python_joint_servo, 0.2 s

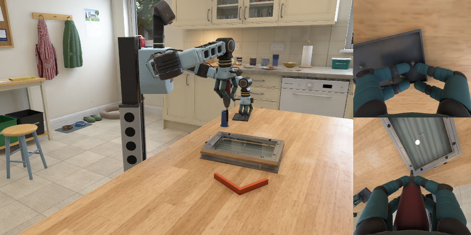R joints 120 82 -103 126 -78 95 8, 380 -298 235, 9 7 -99, -79 -61 -11, 7, tips 19 -12 129, 19 11 129, -19 11 129, -19 -12 129. L joints 69 29 -82 64 74 -75 -85, 585 187 -3, 7 -4 -100, 50 87 0, 7, tips 19 12 109, 19 -11 108, -19 -12 109, -19 11 108. Torso joints 636. Base. Camera 198 -1501 485, -4 96 -28, 100 3 -1
right.servo_j([2.092, 1.425, -1.799, 2.208, -1.353, 1.649, 0.140])
right.gripper.move(0.007)
right.move_thumb(0.019, -0.012, 0.129)
right.move_index(0.019, 0.011, 0.129)
right.move_middle(-0.019, 0.011, 0.129)
right.move_ring(-0.019, -0.012, 0.129)
left.servo_j([1.203, 0.506, -1.427, 1.114, 1.290, -1.316, -1.488])
left.gripper.move(0.007)
left.move_thumb(0.019, 0.012, 0.109)
left.move_index(0.019, -0.011, 0.108)
left.move_middle(-0.019, -0.012, 0.109)
left.move_ring(-0.019, 0.011, 0.108)
torso.move(0.636)
base.move(0.000, 0.000, 0.000)

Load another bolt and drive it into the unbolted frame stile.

right.servo_j([2.136, 1.224, -1.825, 2.148, -1.272, 1.547, 0.092])
right.gripper.move(0.000)
right.move_thumb(0.018, -0.001, 0.124)
right.move_index(0.021, -0.008, 0.119)
right.move_middle(-0.017, -0.005, 0.120)
right.move_ring(-0.017, 0.007, 0.119)
left.servo_j([1.200, 0.507, -1.426, 1.112, 1.291, -1.312, -1.490])
left.gripper.move(0.009)
left.move_thumb(0.019, 0.013, 0.110)
left.move_index(0.019, -0.013, 0.110)
left.move_ring(-0.019, 0.014, 0.111)
torso.move(0.634)
